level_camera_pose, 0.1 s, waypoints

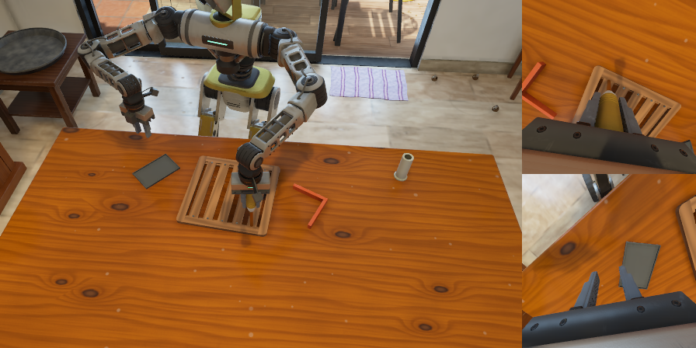R -428 1050 1079, 0 100 0, 88 0 -48, 36. L -30 1034 747, 0 100 -2, -100 0 -2, 31. Base. Camera 1171, 0 77 64, 100 0 0
R393762520500600500588500452036 L492759437500600498400500498031 B500500500

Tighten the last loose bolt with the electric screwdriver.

R393763520500600500587500451036 L493761437500600498400500498021
